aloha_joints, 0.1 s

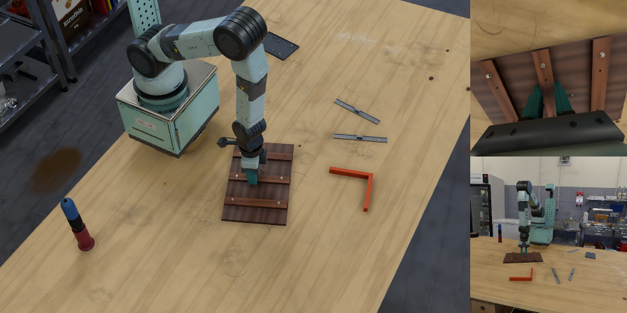R joints 6 52 1 134 12 -7 -40, 317 -55 24, 1 0 -100, -39 92 -1, 25. Camera 917 -1001 1465, -37 53 -77, 86 51 -6
[0.099, 0.914, 0.025, 2.331, 0.215, -0.114, -0.697, 0.26]

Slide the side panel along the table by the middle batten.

[0.099, 0.914, 0.027, 2.333, 0.215, -0.115, -0.696, 0.21]
